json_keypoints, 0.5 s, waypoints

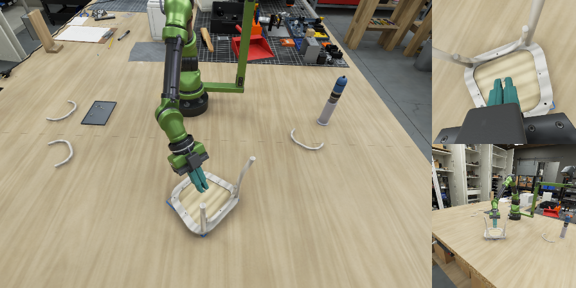R 468 83 77, 38 39 -84, 63 -77 -7, 6. Camera 835 110 656, -68 1 -73, -2 100 3
{"arm": {"points": [421.6, 35.7, 177.3, 459.2, 92.7, 77.8, 475.8, 72.6, 76.0]}}

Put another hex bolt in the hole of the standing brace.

{"arm": {"points": [458.3, 72.9, 154.5, 500.7, 133.3, 59.3, 515.8, 120.1, 59.8]}}
